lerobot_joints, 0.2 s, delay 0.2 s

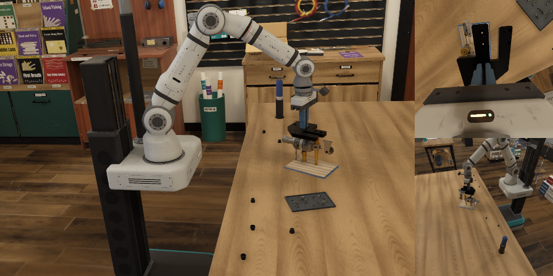R joints -12 27 99 1 53 -139, 591 112 192, 2 2 -100, -50 -87 -2, 8. Torso joints 455. Base. Camera 558 -1391 758, -21 90 -38, 98 20 -7
{"j1.pos": -11.7, "j2.pos": 27.3, "j3.pos": 98.9, "j4.pos": 0.7, "j5.pos": 52.6, "j6.pos": -138.9, "grip.pos": 7, "t1.pos": 455.0, "forward.pos": 0.0, "left.pos": 0.0, "turn_left.pos": 0.0}

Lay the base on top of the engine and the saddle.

{"j1.pos": -12.2, "j2.pos": 27.7, "j3.pos": 99.7, "j4.pos": 0.7, "j5.pos": 51.3, "j6.pos": -138.5, "grip.pos": 0, "t1.pos": 455.2, "forward.pos": 0.0, "left.pos": 0.0, "turn_left.pos": 0.0}
